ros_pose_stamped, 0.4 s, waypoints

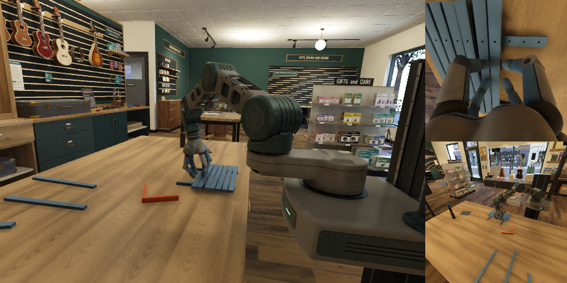R 489 -368 40, -19 1 -98, 69 -71 -13, 42, tips 0 -31 158, 31 0 158, 0 31 157, -31 0 157. Base. Camera 277 583 398, 16 -96 -21, -99 -17 4
pose: {position: {x: 0.4887, y: -0.3677, z: 0.0397}, orientation: {x: -0.922, y: -0.376, z: 0.085, w: 0.038}}
gripper: {position: 0.0421}
thumb: {thumb_x: 0.0000, thumb_y: -0.0305, thumb_z: 0.1577}
index: {index_x: 0.0307, index_y: 0.0000, index_z: 0.1575}
middle: {middle_x: 0.0000, middle_y: 0.0305, middle_z: 0.1573}
ring: {ring_x: -0.0308, ring_y: 0.0000, ring_z: 0.1574}
base: {forward: 0.0000, left: 0.0000, turn_left: 0.000}

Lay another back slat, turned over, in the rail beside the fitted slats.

pose: {position: {x: 0.4883, y: -0.3640, z: 0.0587}, orientation: {x: -0.924, y: -0.374, z: 0.066, w: 0.030}}
gripper: {position: 0.0518}
thumb: {thumb_x: 0.0000, thumb_y: -0.0375, thumb_z: 0.1577}
index: {index_x: 0.0376, index_y: 0.0000, index_z: 0.1575}
middle: {middle_x: 0.0000, middle_y: 0.0376, middle_z: 0.1573}
ring: {ring_x: -0.0378, ring_y: 0.0000, ring_z: 0.1574}
